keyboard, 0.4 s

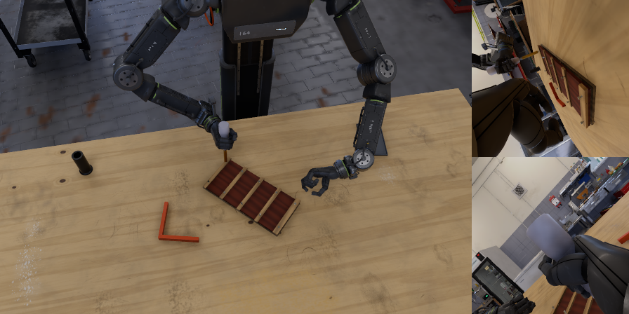R 21 1018 734, 94 -7 -34, -34 -13 -93, 0, tips 29 54 86, 17 31 60, 4 30 60, -8 25 56, -18 24 55. L 246 1108 585, -51 42 -76, 82 -6 -58, 4, tips 15 -27 90, 15 -52 92, 5 -36 62, -9 -34 56, -18 -33 50. Base. Camera 1200, 1 84 55, 100 -1 0

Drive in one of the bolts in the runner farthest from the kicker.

R> f2 middle 1 0 0
